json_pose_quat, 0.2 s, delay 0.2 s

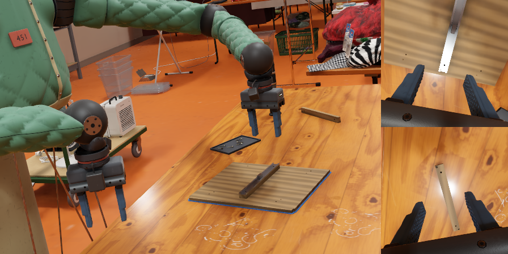R 549 -383 150, 0 0 -100, 88 48 0, 60. L 738 176 137, 1 0 -100, -98 18 -1, 60. Camera 1190 -1274 635, -41 87 -29, 91 38 -15
{"right": {"position": [0.549, -0.383, 0.150], "rotation": [0.000, -0.511, -0.859, -0.001], "gripper": 0.060}, "left": {"position": [0.738, 0.176, 0.137], "rotation": [0.003, -0.641, 0.768, -0.003], "gripper": 0.060}}

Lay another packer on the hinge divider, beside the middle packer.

{"right": {"position": [0.551, -0.391, 0.101], "rotation": [0.001, -0.508, -0.862, -0.001], "gripper": 0.037}}
